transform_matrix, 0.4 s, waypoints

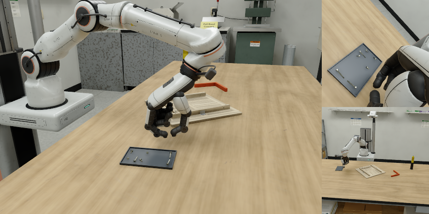R 663 -198 801, 10 3 -99, -95 -30 -10, 0, tips 24 52 155, 26 81 157, 9 62 105, -14 57 93, -30 56 85. Base. Camera 858 -913 1167, -28 90 -34, 96 29 -1
matrix: 0.305 -0.947 0.097 0.663 -0.952 -0.304 0.029 -0.198 0.002 -0.101 -0.995 0.801; gripper: 0.000; thumb: 0.024 0.052 0.155; index: 0.026 0.081 0.157; middle: 0.009 0.062 0.105; ring: -0.014 0.057 0.093; little: -0.030 0.056 0.085
base: 0.000 0.000 0.000

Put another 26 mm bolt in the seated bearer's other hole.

matrix: 0.303 -0.948 0.100 0.672 -0.953 -0.301 0.031 -0.217 0.001 -0.104 -0.995 0.790; little: -0.030 0.056 0.084
base: 0.000 0.000 0.001
